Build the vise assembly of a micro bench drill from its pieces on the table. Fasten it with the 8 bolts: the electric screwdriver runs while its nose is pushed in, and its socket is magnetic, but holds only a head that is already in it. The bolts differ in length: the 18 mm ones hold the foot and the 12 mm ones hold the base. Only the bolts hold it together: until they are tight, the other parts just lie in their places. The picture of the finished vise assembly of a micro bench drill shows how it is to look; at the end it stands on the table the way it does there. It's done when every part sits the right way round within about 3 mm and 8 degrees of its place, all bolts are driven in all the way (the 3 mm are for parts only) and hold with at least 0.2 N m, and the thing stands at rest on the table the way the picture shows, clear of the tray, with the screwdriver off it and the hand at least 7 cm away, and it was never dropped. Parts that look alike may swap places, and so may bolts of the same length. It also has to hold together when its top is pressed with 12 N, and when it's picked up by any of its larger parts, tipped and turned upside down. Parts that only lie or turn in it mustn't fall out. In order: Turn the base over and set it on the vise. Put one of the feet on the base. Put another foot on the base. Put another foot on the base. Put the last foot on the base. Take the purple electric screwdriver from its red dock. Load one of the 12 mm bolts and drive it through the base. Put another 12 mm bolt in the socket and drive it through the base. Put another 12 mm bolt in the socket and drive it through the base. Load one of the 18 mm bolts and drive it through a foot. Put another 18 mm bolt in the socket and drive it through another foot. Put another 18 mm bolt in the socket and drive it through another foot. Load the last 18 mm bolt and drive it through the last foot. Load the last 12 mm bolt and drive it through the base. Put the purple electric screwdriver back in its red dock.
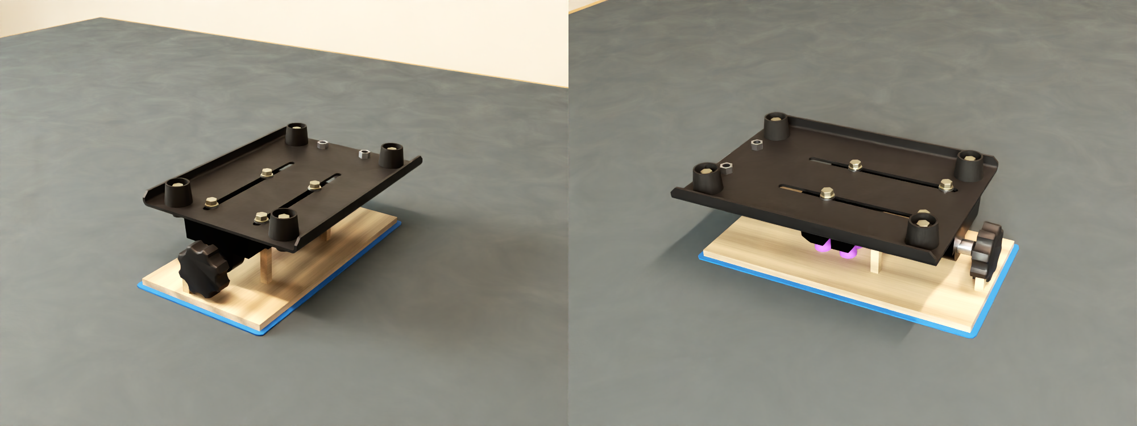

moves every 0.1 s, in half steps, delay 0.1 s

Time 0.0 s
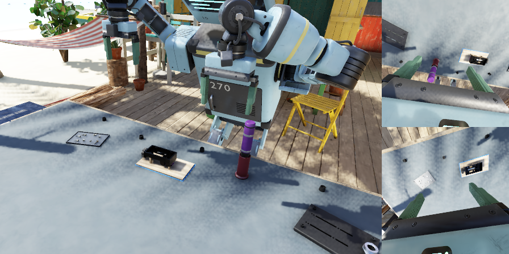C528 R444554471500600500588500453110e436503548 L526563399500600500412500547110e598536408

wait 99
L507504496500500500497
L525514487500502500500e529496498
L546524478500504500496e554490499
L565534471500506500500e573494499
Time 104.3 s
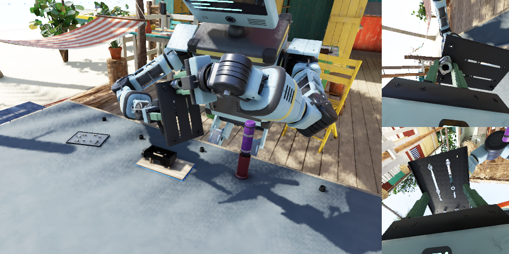C528 R495578420556466425580500560083e428601529 L494555420445536575521593471031e588570407

R503498493
R505498492
R505496492
R505496492
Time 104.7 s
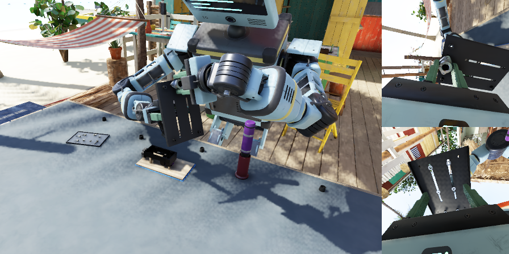C528 R496577419555465424581500559083e429603528 L494555420445536575521593471031e588570407

R506496494
R506496494
R506496494
R505496492
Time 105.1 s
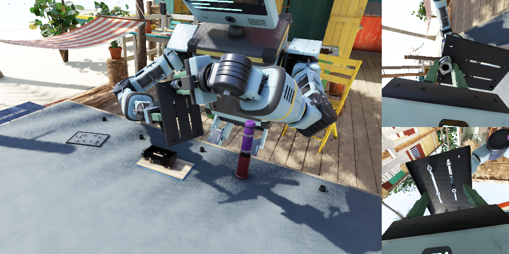C528 R497577417555465424581500559083e430603526 L494555420445536575521593471031e588570407

R505498492
R504498495
R505498497
R502498496
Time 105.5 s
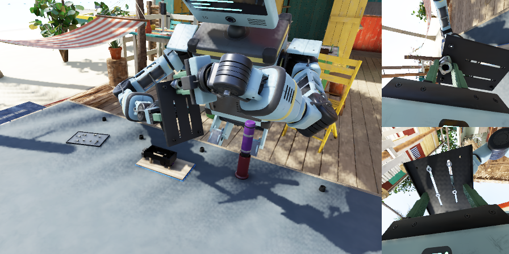C528 R498576415555465424581500559083e431604525 L494555420445536575521593471031e588570407

R502498496
R503498498
R503498498
R502498496
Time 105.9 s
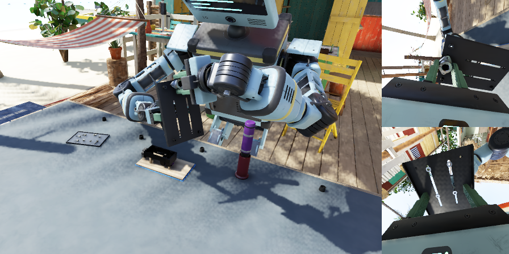C528 R498576415555465424581500559083e431604524 L494555420445536575521593471031e588570407

R502498496500500500526
R500500500 L500498500500500500500
hold
hold
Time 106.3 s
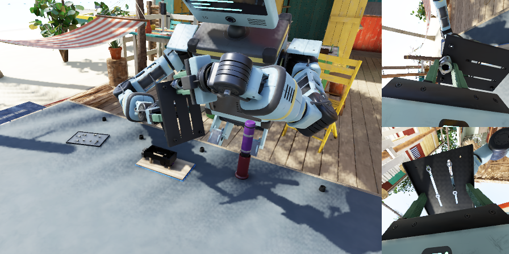C528 R499576414555465424581500559104e432604523 L494555420445537575522593471031e588569407

hold
hold
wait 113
L501500502500500500525
hold
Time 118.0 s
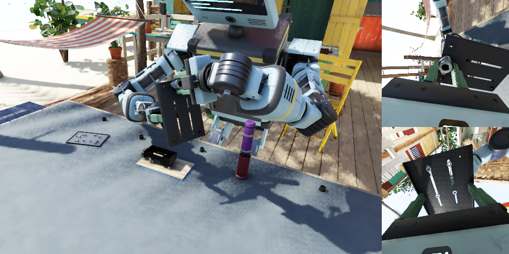C528 R499576414555465424581500559106e432604523 L494555420445536575522593471033e588569407

hold
hold
L507496489
L521488470
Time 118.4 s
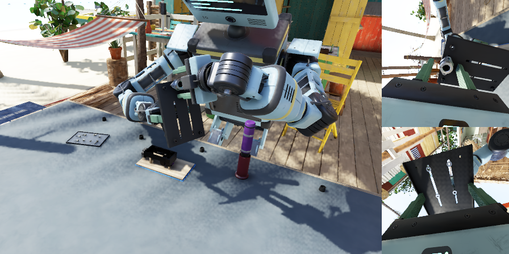C528 R499576414555466424581500559106e432604523 L495555420445537575522593471056e588569407

L539482454
L557482445498500497500
L573500451494498490503e547482489
L586530475488496481500
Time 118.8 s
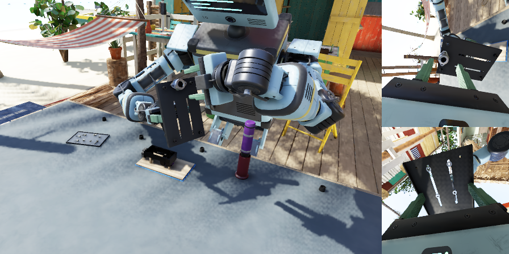C528 R498576414555466424581500559106e431604523 L505552409445538574523592470056e591567406

R502502506503500505500 L590554493486496478493
R502510515511502514500 L590562500485496476500
R503516527518502522500 L589562503484494475492e588510501
R504522536524502530500 L589562506482494476500
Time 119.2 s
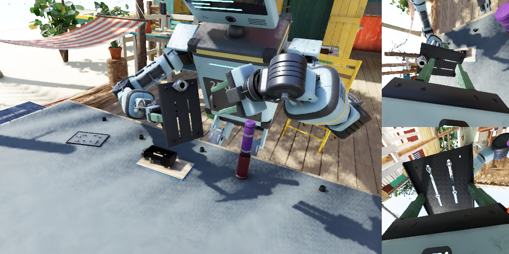C528 R499578417557475422581502558106e430602525 L524563407450555567540583461050e608569405

R505526542531500537500 L589564506483494477500
R505532549534500543500 L590562505483494477500
R501536554535498544500 L591562502482492476496e585500522
R499536555537496543500 L590562505482492476500
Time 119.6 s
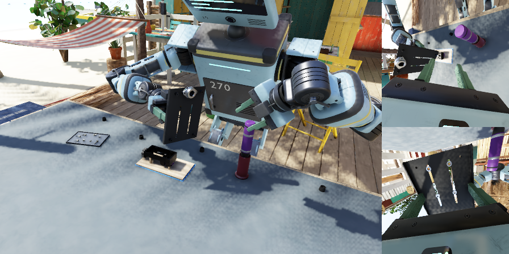C528 R500585426558511420580512559106e422590531 L544577408458571556555569454046e628571407

R499534555537496543500 L589560506483492477500
R501534558537494543500 L589560506483492477500
R501532558537492543500 L590560505482492478496
R500532559538490542500 L592562504482490478500
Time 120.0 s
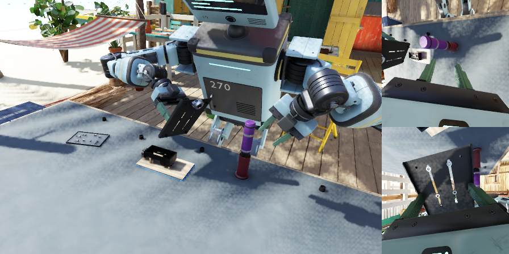C528 R499593439550552431572520567106e417573531 L564591409468584543569552450042e646571414

R498530560540488541500 L591562502483490480500e576482549
R498530560540488541500 L588562501481490481500
R496528561539488539500 L588560501480490479496
R496526561541486538500 L591560502480490479500
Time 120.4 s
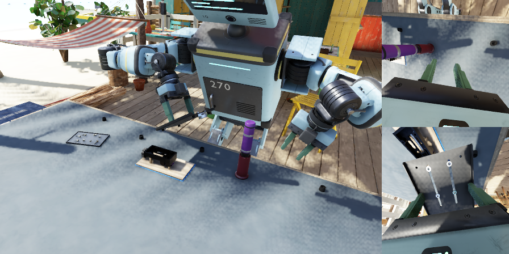C528 R498600453532583455559519578106e417563523 L583605410478593528580534450038e663567425

R496524561541486535500 L591558502481490481500
R497522559540486534500 L590558505479490482500
R497526552537488529500 L588556504479490482496
R497532544532490525500 L585552503479490482500
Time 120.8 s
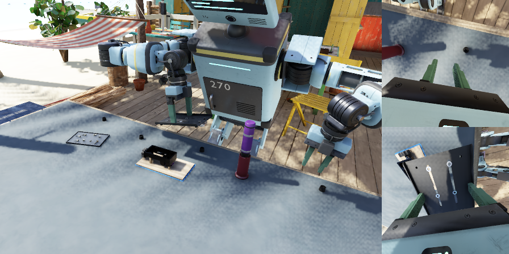C528 R497605466510598486547508588106e422556511 L603618410491599512587514453034e676561438

R499538532522492517500e518502465 L570552503483490487500
R501544516511496507500 L549554502487492491500
R500542504 L529550501494496494500
R500534500 L512540500
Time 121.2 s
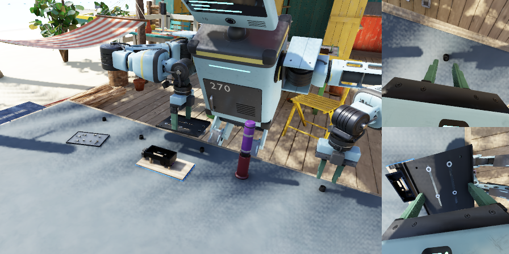C528 R497615472500600500542500591106e426558503 L617630411499600501591501458034e682555448

R502522499 L503528501
L500512500
hold
R500498500500500500500
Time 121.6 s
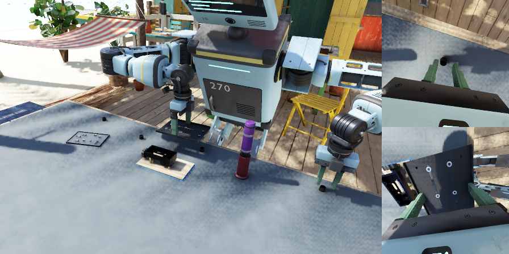C528 R497619472500600500543500591106e426561503 L618635411499600501591501458034e682556447

hold
hold
R500496500
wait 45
R496500486
R488500465
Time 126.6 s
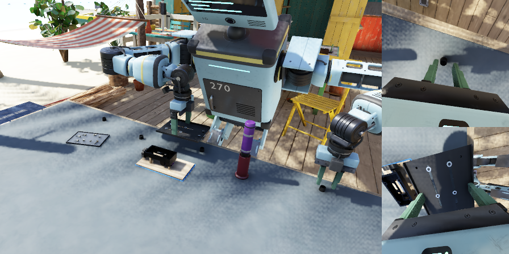C528 R497619472500600500542500591106e426561503 L618635411500600501591501458034e682556447

R481500448
R478498438500500500500
R476498432
R474498429
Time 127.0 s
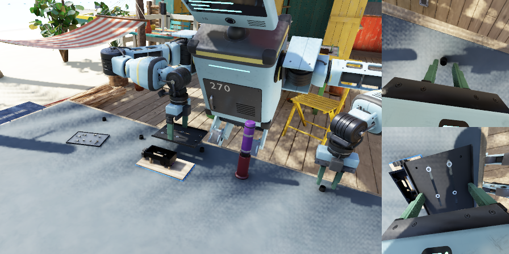C528 R493620461500600501542500591106e427561501 L618635411500600501591501458034e682556447

R475498431e513492480
R475496433498500501500
R477500441
R481506451500500500500
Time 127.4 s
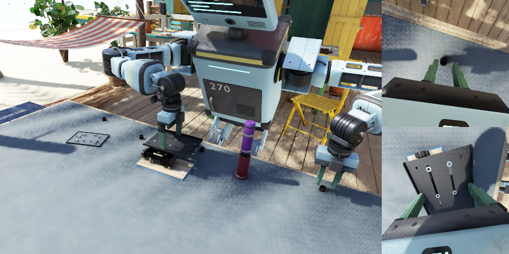C528 R487620446499600501542500591106e430561497 L618635411500600501591501458034e682556447

R490516469
R497522488
R499516498498500501500
hold
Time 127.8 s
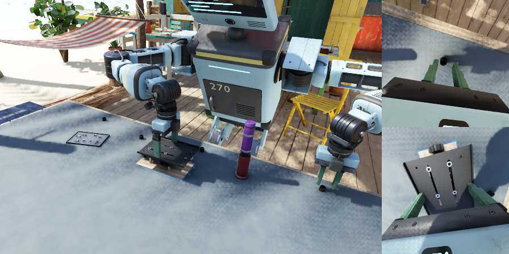C528 R484623439499600501542499591106e432563494 L618635411500600501591501458034e682556447

R501498502
hold
hold
hold
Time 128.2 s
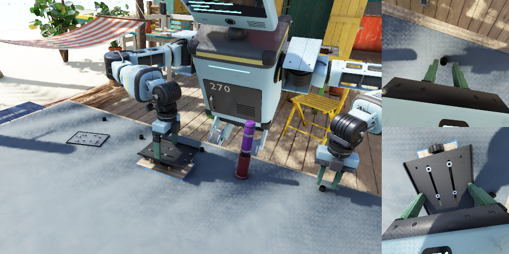C528 R484624439498600501542500591106e432563494 L618635411500600501591501458034e682556447

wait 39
R500498500
R501500497
R501502497
R502502499
R501502502
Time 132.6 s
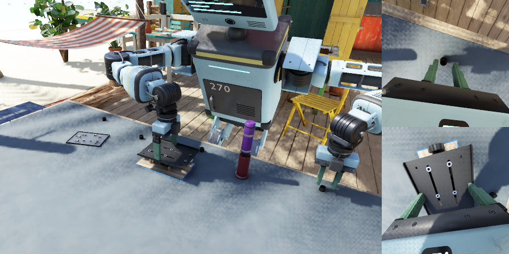C528 R484625439498600501542500591106e432564494 L618635411500600501591501458034e682556447

R501502502
R500502500
hold
R500500500
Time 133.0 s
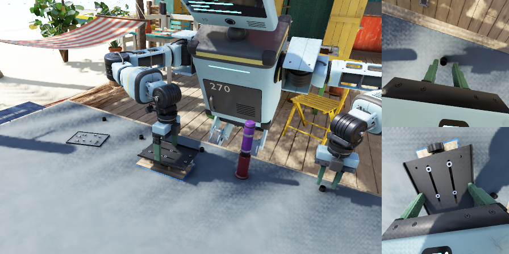C528 R484626439498600501542500591106e432564494 L618635411500600501591501458034e682556447

R500502500
R500502500
R500504500
hold
R500500500
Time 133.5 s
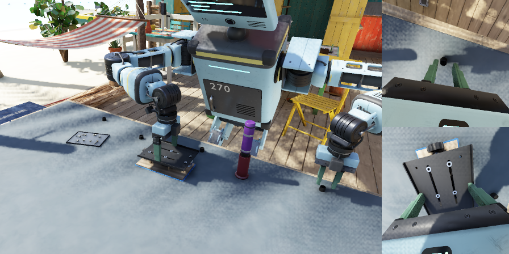C528 R484626439499600500542500591106e432565494 L618635411500600501591501458034e682556447

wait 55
L500500500500500500503
L498504501
L496510500500500500496
L494512502500500500495
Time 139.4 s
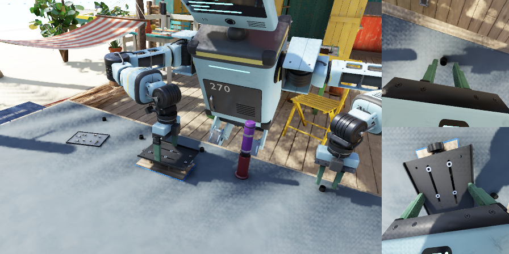C528 R484626439499600501542500591106e432565494 L618635411500600501591501458037e682556447

L496510500
L496510500
L498510501
L500510500
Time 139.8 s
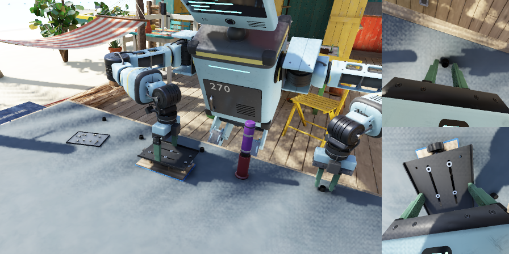C528 R484626439499600501542500591106e432565494 L617637411500600501591501458032e681558446

L500510500
L500510500
hold
L500504500
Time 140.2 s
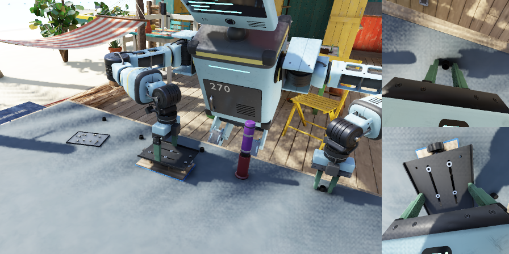C528 R484626439499600501542500591106e432565494 L616640411499600501591501458032e681558445

L500504500
L500506500
L500504500
L500500500
hold
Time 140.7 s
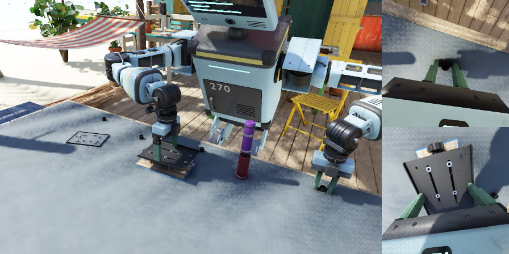C528 R484626439499600501542500591106e432565494 L617640411500600500591500458032e681559445

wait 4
L500500500500500500496
hold
L500500500500500500496
L500500500500500500496
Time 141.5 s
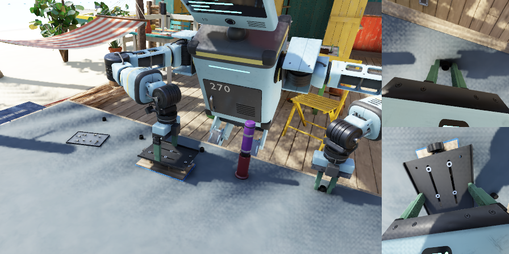C528 R484626439499600501542500591106e432565494 L617640411500600500591501458026e681558445

L500500500500500500496
L500500500500500500496
L500500500500500500496
L500500500500500500496
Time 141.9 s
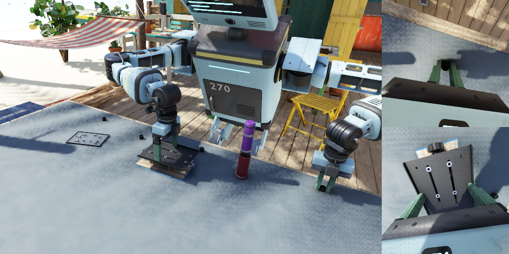C528 R484626439499600501542500591106e432565494 L617640411500600500591501458019e681558445

hold
L500500500500500500496
L500500500500500500505
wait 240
R500500500500500500490 L500494500500500500490
R500500500500500500490 L500474500
R500494500500500500490 L492454495
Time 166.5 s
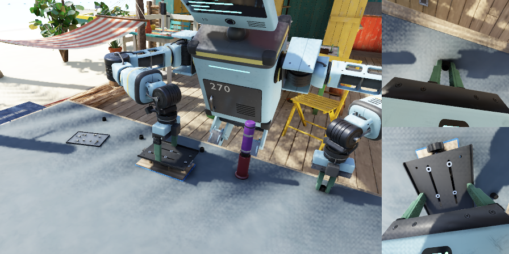C528 R484626439498600501542500591096e432565494 L616639411500600501591501458018e681558445

R500474500500500500494 L469446484
R502454503500504500500 L444446471
R515438512500522500500 L429450462
R528432522500540500500 L422456459
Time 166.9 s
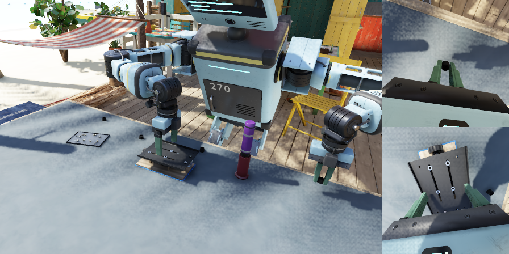C528 R485619439498600500545500589090e432562494 L608627407499600500591501458018e678561442

R541442531500556500500e506466494 L420460458
R550462537500568500500 L421460457
R552488538500572500500 L424462458
R552506538499572498500 L429464462
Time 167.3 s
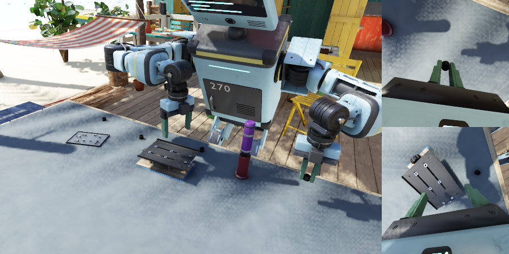C528 R494609446499600500580501560090e433556493 L591618397500600501591501458018e664572427

R552516538499572498500e514500484 L438470468
R552522541500572500479 L448474474e444502464
R553534540500572500500 L461480480
R551548539499572498460 L473486484e472490482
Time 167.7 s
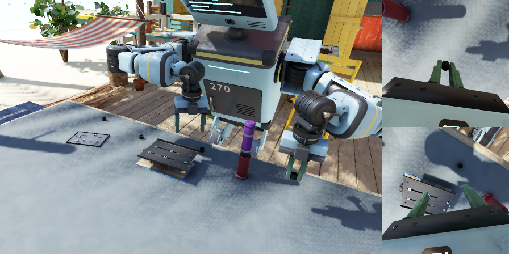C528 R506613455499600500599501510075e436556489 L578611391500600501591501458018e650576416

R548560536499568498472 L486494492
R542564533500560500479
R528560522500542500500
R516556514499524498500
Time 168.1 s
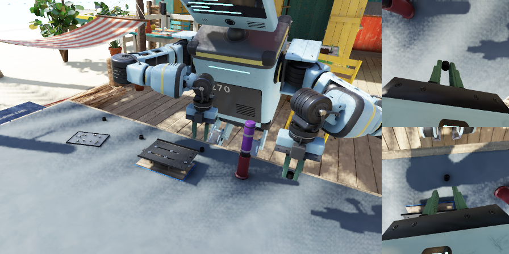C528 R516626462499600500593501464034e442563484 L575610389500600500591501458018e646575414

R506546506
R501532502e503514501
R502516499
hold
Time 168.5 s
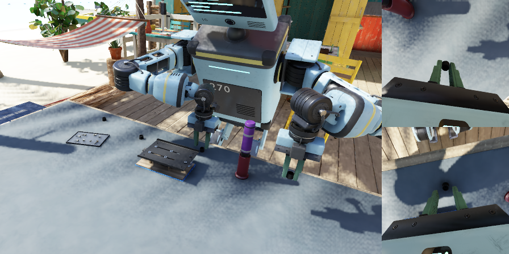C528 R517634463500600499590500457034e443570484 L575610389500600500591501458018e646575414

hold
hold
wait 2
Le504480500
Le509464499
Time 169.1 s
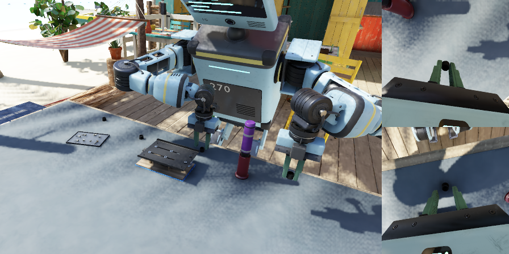C528 R517635463500600499591500458034e443570484 L575610389500600501591501458018e646575414

Le509462499
Le506464498
Le506462498
Le504464500
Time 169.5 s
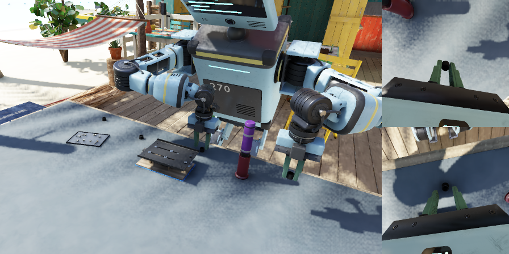C528 R517635463500600499591500458034e443570484 L575610389500600500591500458018e648567414

Le503466501
Le501464502
Le501464502
Le501464502
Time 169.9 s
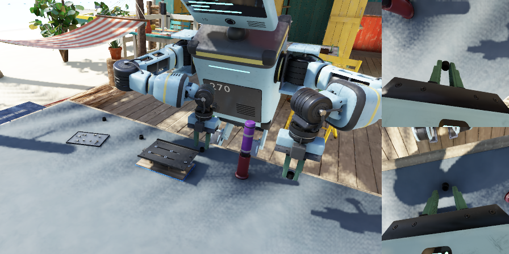C528 R517634463500600499591500458034e443570484 L575610389500600500591500458018e648559414

Le498468501
Le497466502
Re497504499 Le497464502
Le495462503
